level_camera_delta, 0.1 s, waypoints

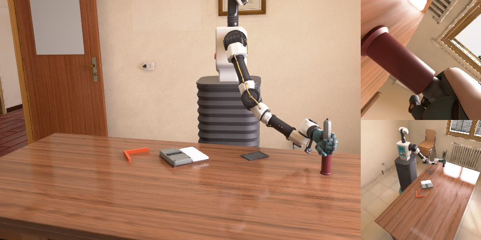R 567 537 1485, -50 6 -86, 86 12 -49, 0, tips 32 54 113, 20 38 74, 5 40 77, -10 36 80, -21 40 91. Base. Camera 653, -1 25 97, 100 4 0

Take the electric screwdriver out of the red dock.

R500501501501500500500t502512489i500503490m500500486r500501480l499496466
